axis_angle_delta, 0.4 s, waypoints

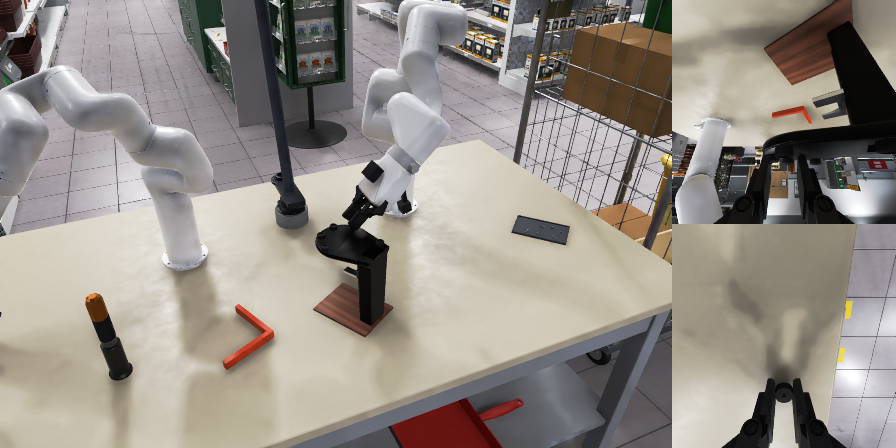R 223 -803 34, 0 0 -100, 0 -100 0, 17. L 380 53 230, 0 -71 -71, 100 0 0, 27. Camera 1282 -328 856, -78 29 -55, 36 93 -3

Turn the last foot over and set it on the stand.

right position: 2.7 8.1 6.8; rotation: 1.00 -0.02 0.02 12.9; gripper: 1.3
left position: 2.7 0.5 7.4; rotation: -1.00 0.01 -0.01 26.7
